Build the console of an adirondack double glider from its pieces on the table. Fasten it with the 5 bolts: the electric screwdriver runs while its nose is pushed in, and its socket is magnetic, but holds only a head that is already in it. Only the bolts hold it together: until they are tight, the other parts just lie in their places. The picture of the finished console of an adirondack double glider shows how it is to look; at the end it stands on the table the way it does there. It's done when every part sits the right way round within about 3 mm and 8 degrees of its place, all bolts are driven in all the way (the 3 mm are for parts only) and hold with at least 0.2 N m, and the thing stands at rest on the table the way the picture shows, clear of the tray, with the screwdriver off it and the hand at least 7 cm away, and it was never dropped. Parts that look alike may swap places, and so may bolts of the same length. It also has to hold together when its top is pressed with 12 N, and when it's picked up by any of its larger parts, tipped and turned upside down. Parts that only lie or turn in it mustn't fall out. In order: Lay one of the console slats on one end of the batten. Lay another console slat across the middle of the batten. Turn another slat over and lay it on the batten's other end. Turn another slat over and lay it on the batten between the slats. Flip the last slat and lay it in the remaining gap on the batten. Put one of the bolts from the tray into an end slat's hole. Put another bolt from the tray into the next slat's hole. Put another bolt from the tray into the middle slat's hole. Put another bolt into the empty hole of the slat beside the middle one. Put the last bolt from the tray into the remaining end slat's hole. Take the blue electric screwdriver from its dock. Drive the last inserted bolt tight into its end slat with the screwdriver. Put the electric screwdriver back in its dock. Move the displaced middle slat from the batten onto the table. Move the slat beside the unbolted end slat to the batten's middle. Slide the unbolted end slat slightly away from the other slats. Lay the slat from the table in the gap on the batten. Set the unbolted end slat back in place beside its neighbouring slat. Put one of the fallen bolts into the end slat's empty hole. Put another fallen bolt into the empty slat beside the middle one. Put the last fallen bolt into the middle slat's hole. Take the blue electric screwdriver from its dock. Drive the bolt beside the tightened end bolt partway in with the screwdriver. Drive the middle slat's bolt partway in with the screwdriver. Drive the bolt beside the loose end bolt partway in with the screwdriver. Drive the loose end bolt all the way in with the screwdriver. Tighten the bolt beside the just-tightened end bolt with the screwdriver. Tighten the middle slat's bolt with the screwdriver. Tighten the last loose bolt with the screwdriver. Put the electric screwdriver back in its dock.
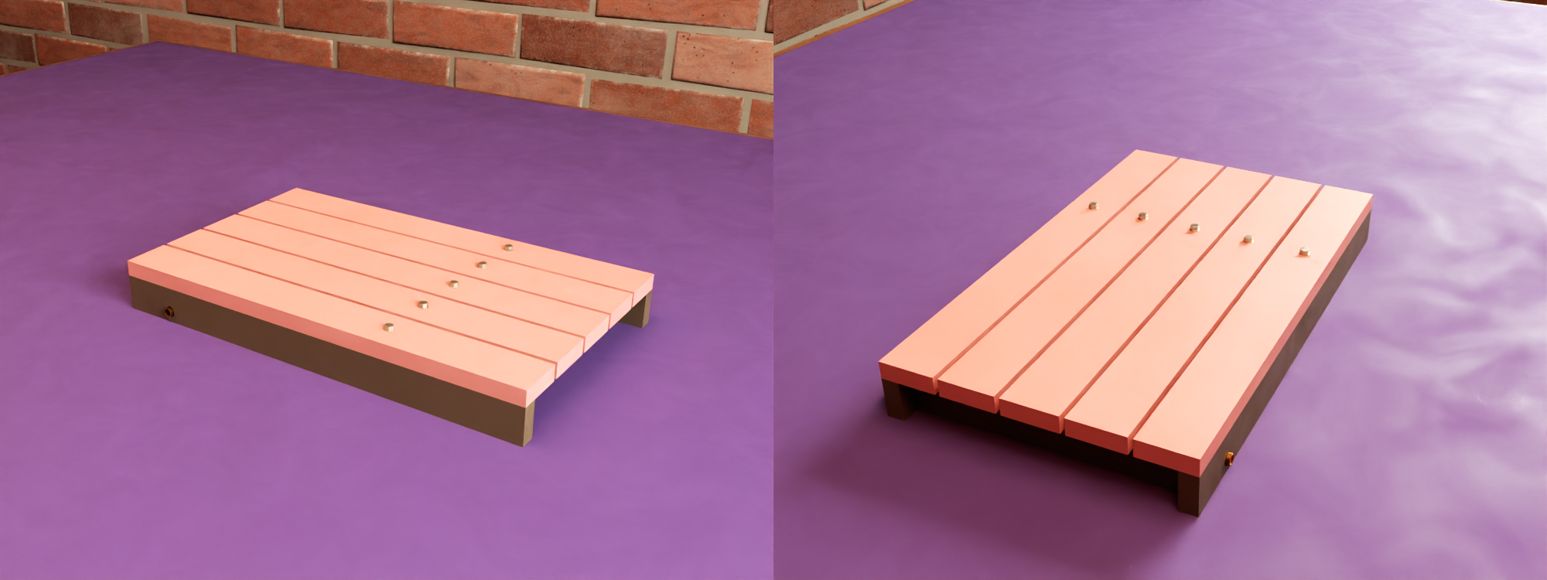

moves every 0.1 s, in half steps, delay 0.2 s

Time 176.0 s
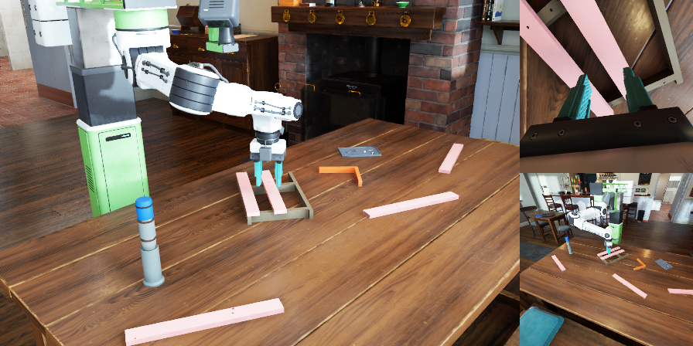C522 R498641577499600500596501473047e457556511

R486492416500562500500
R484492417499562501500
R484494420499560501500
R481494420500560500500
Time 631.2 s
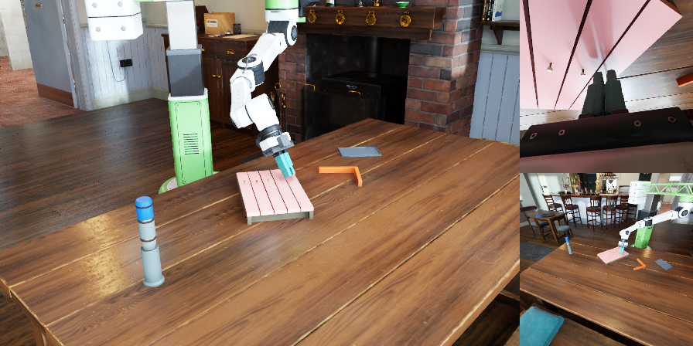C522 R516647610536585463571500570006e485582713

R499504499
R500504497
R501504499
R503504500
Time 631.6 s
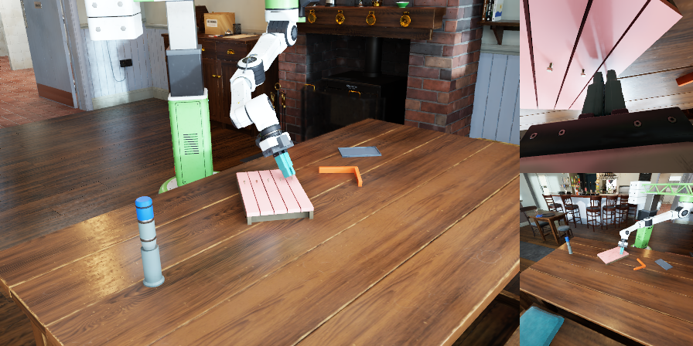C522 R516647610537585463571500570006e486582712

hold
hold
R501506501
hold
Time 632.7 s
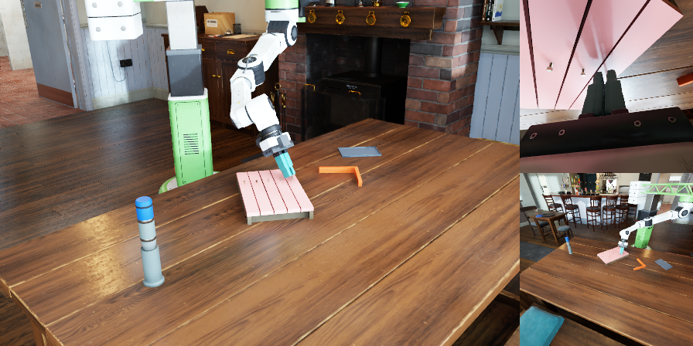C522 R516647610536585463571500570006e486582712

R498500504
R497500506
R497500503
hold
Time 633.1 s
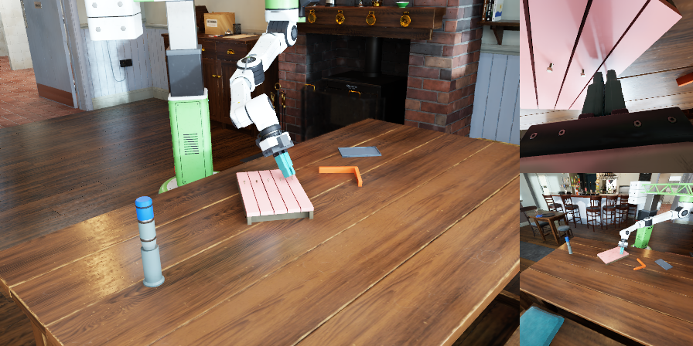C522 R515647610536585463571500570006e485582713

R500500500
hold
R499502501
R497502500
R497500497
R499500496
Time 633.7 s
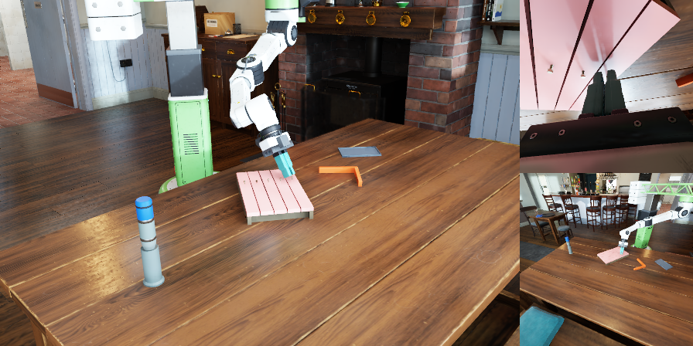C522 R515648611536586463571500570006e485582713

hold
R500500497
R501498499
hold
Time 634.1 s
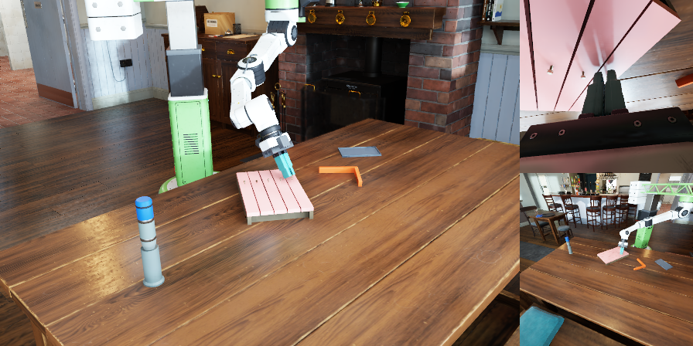C522 R515648610537586464571500570006e486582712

R500498500
R500500500
R497504500
hold
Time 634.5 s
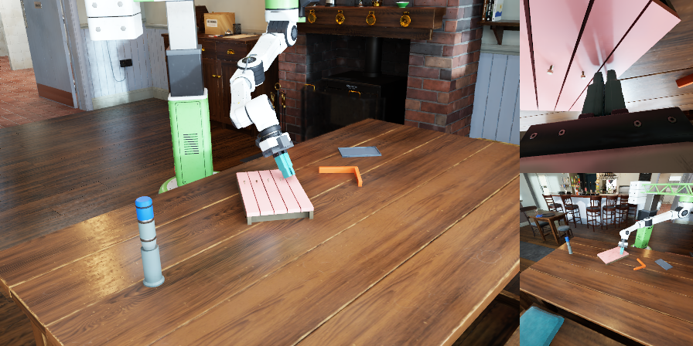C522 R515648610536586463571500570006e485582713

hold
hold
hold
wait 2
R499500499500502500514
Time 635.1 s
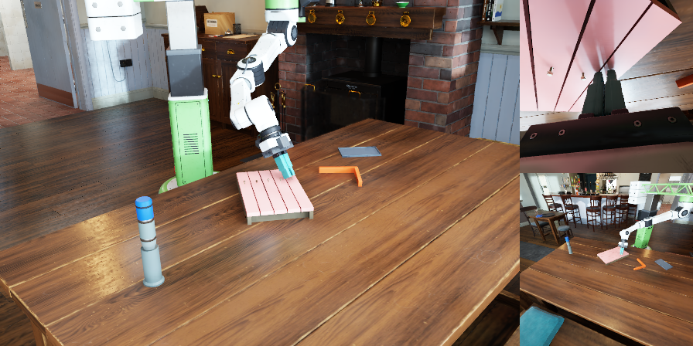C522 R515648611537585463571500570006e485582713

R499500499500502500507
hold
hold
hold
hold
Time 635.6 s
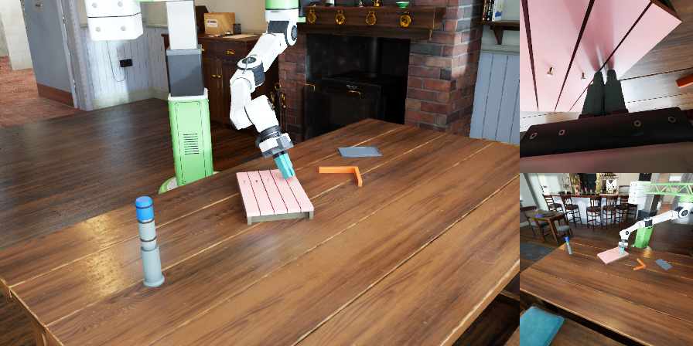C522 R515648610537585463572499570008e485582713

hold
hold
hold
hold
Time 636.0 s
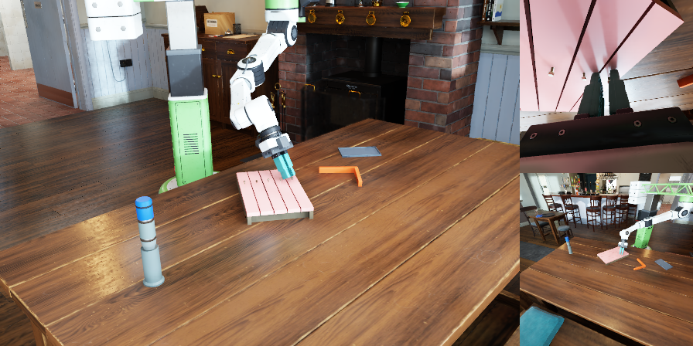C522 R515648610536585463572500570013e485582713

hold
hold
hold
hold
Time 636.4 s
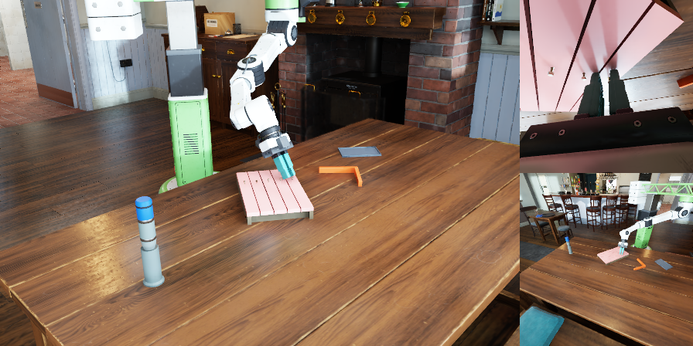C522 R515648610536585463572500570013e485582713

hold
hold
hold
hold
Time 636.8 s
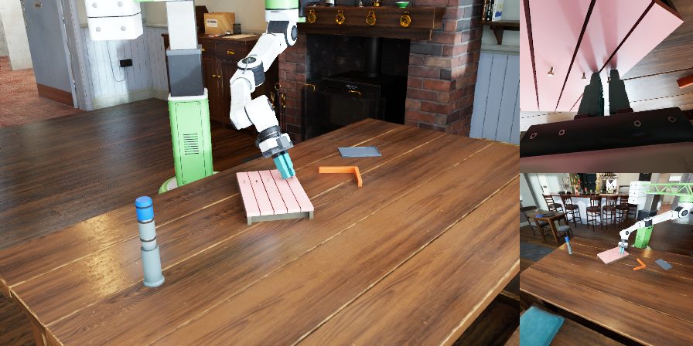C522 R515648610536585463572500570013e485582713

hold
hold
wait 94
R500496500
R500488503
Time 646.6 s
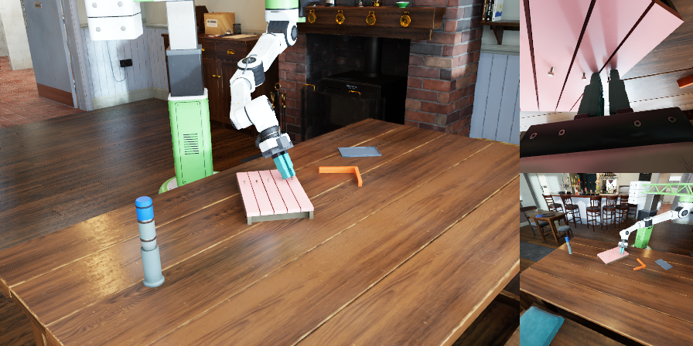C522 R515648610536585463572500570013e485582713

R500480503
R500474500
R500472500
R500474500
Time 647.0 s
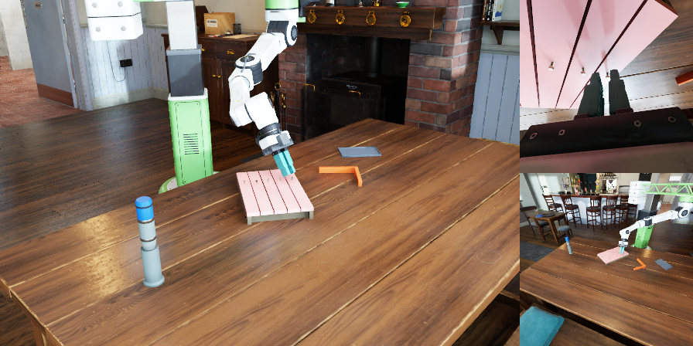C522 R515646611536585463572500570013e484581713

R500482500
hold
hold
R500498500
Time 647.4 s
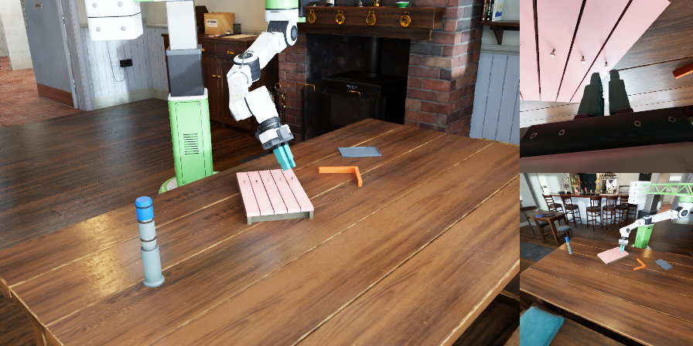C522 R515641611536586463572500570013e482578713

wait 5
B499499500
B497498500
B496496500
B494494500
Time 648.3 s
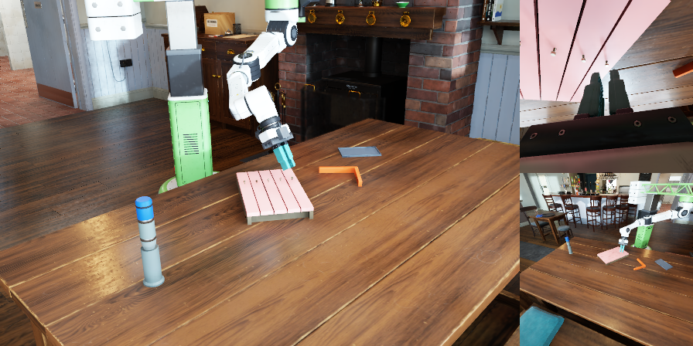C522 R515641610536585463572500570013e482578713

B492492500
B490490500
B488488500
B486486500
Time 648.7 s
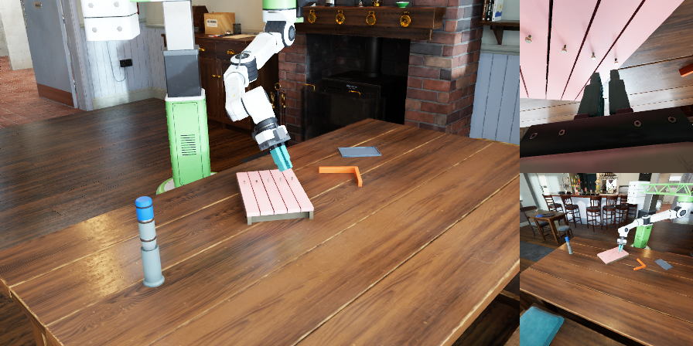C522 R512641607536585463572500570013e479578710

B484485500
B482483500
B481481500
B479480499
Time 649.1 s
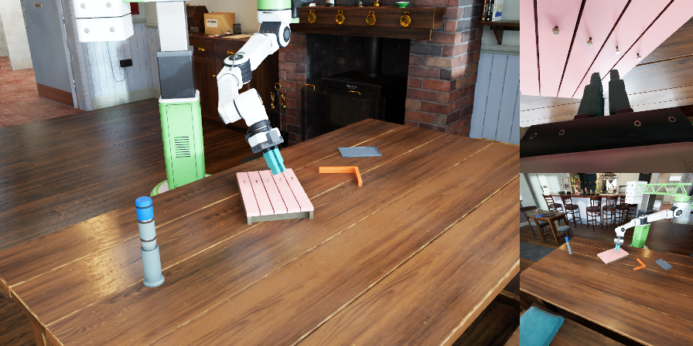C522 R506641600536585463572500570013e474578704

B477478499
B476477500
B475475500
B474474500
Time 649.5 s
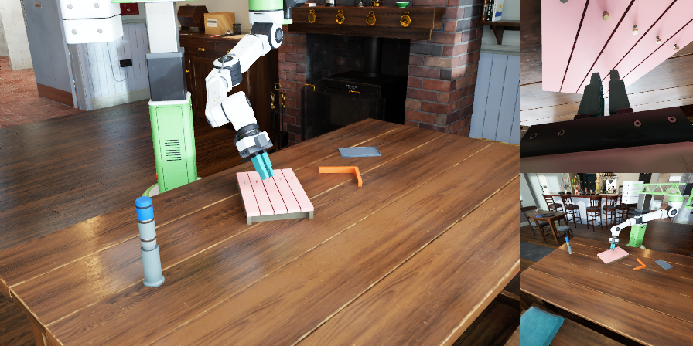C522 R497641590536585463572500569013e465578694

B472473500
B471472500
B470471499
B469469499
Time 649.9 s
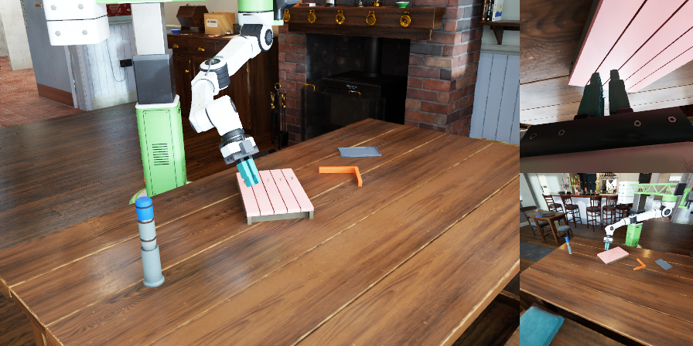C522 R486641577536585463572500569013e454578681

B468468500
B467468500
B466468500
B466467500
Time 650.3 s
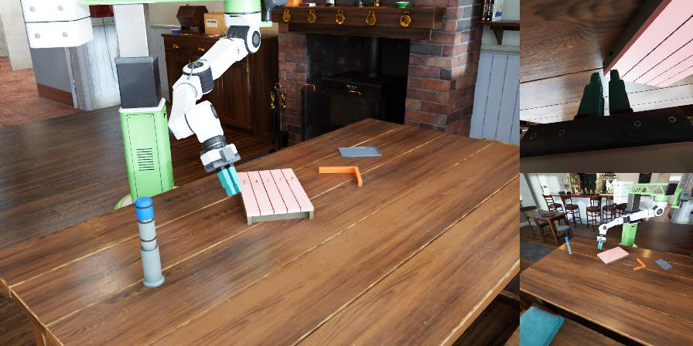C522 R473641562536585463572500569013e442578666

B466466499
B465466499
B464465500
B464465500
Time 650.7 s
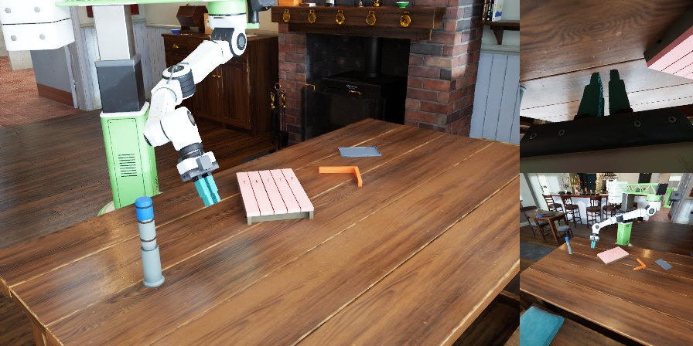C522 R459641546536585463572500569013e428578650

B465465500
B465466500
B465466499
B465465499
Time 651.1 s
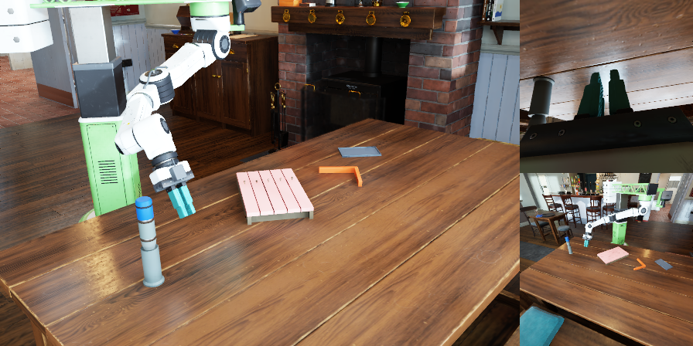C522 R444641529536585463572500569013e413578634

B465466500
B465467500
B466467500
B467467500
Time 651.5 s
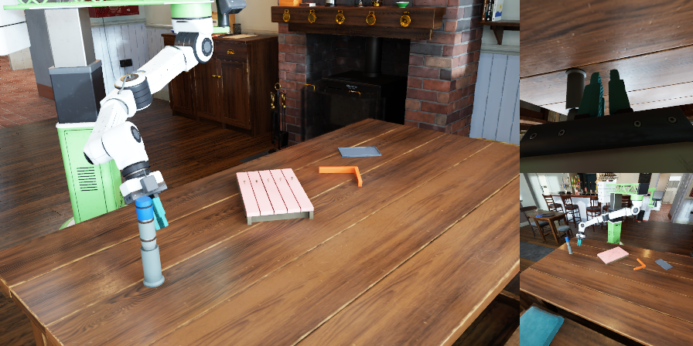C522 R430641512536585463572500569013e399578617

B468469499
B469470499
B469470500
B470471500
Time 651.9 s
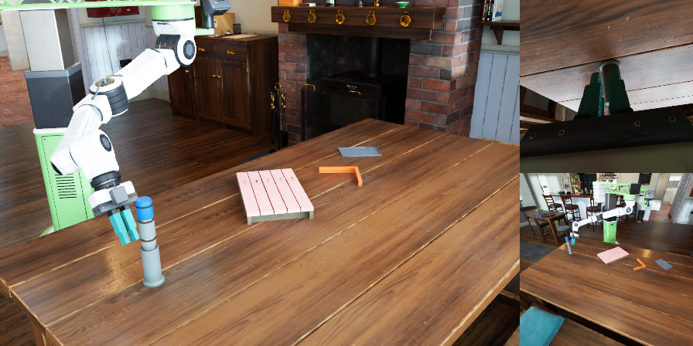C522 R416641497536585463572500569013e385578601

B472473500
B474474500
B474475499
B475476499
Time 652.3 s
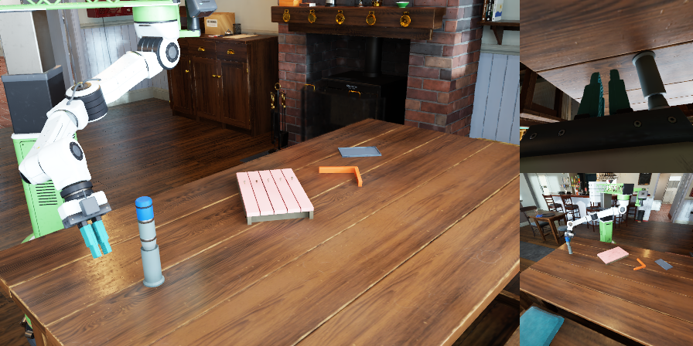C522 R404641483536585463572500569013e373578587

B477477500
B479479500
B481481500
B482483500
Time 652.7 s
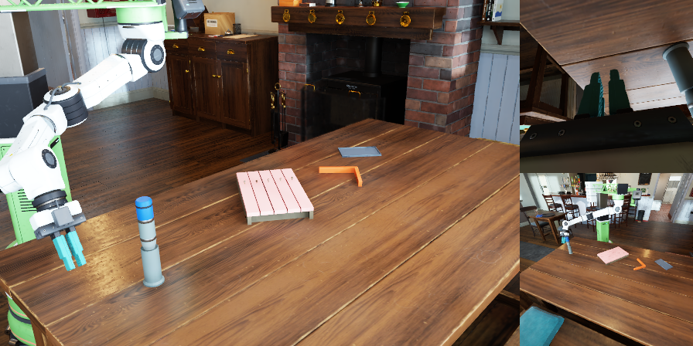C522 R394641472536585463572500569013e363578576

B484484500
B486486500
B487488500
B489489500
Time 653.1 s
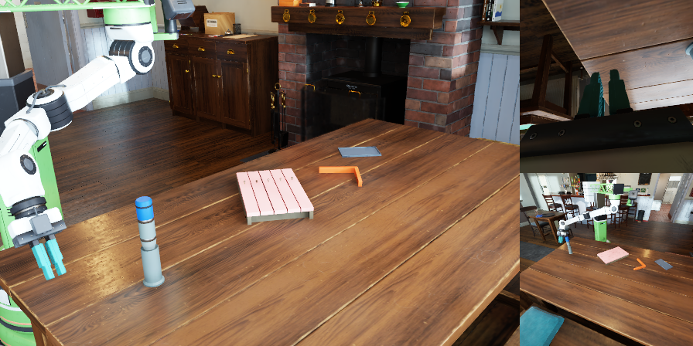C522 R387641464536585463572500569013e355578567

B491491500
B493493500
B495495500
B497497500
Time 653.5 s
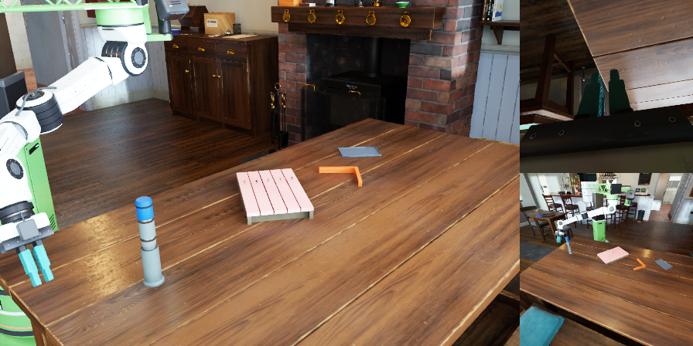C522 R383641459536585463572500569013e351578562

hold
hold
hold
hold
hold
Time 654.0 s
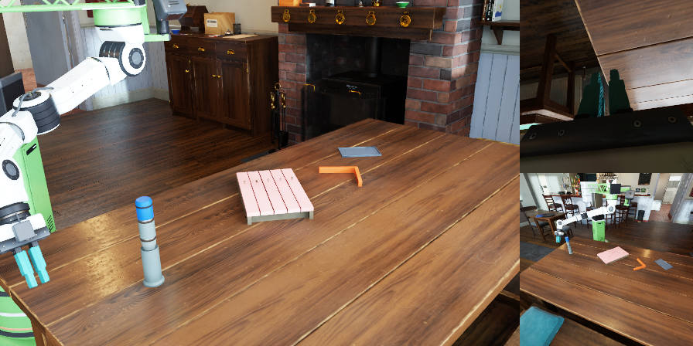C522 R382641458536585463572500569013e349578560

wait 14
R503496503500498500500
R508490506501496501500
R518478511504490504539
R532464517507484507500
R546450524509478510500
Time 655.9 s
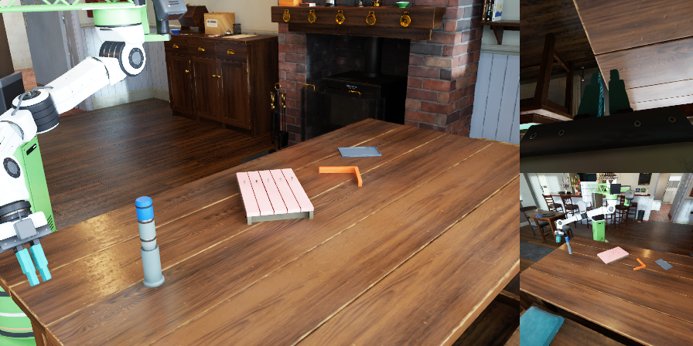C522 R383639458536586464571500570013e349577560

R555438531512470513500
R562434536512466516500
R563434537510466518500
R565436536510466518500
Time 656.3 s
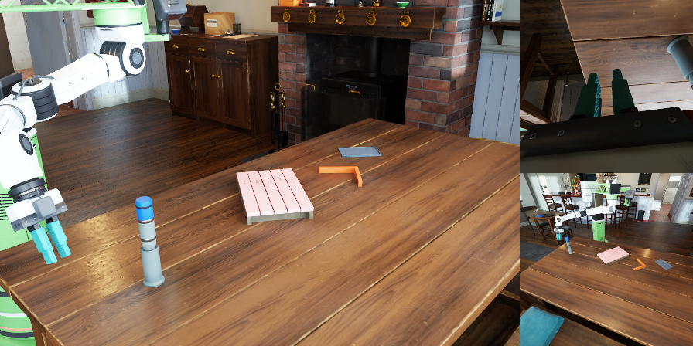C522 R393628464534591477557500582024e351569558

R566436537510464518500
R568440536509464519500
R567444539506462522500
R569450540506460522500
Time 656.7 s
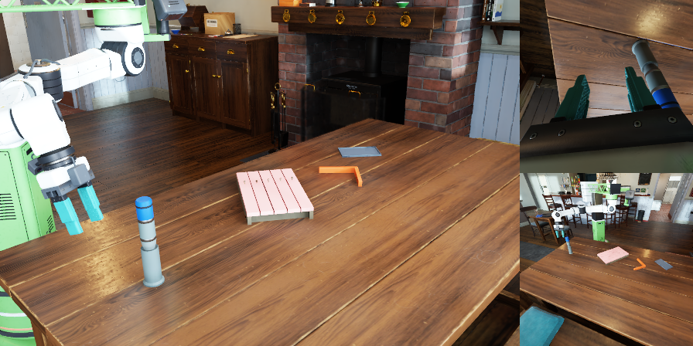C522 R407614472526596491533500594052e358558554

R572458541504460523500
R570470536503462521500
R562478530502466520500
R548486524501474516500
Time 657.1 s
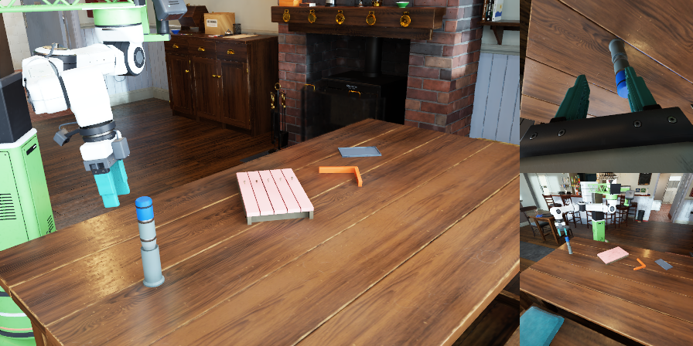C522 R422605481511599499505500600052e370548551

R532492517499482511500
R517496509500490506500
R508498503
hold
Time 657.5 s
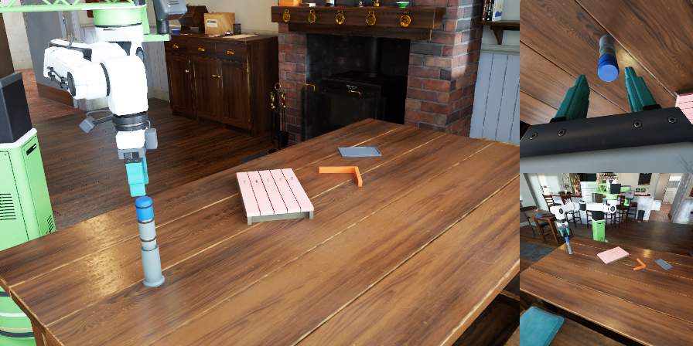C522 R431602485500600500487500599052e380544551

R500500500500500500500
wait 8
R500502500
R500508500
R499518501
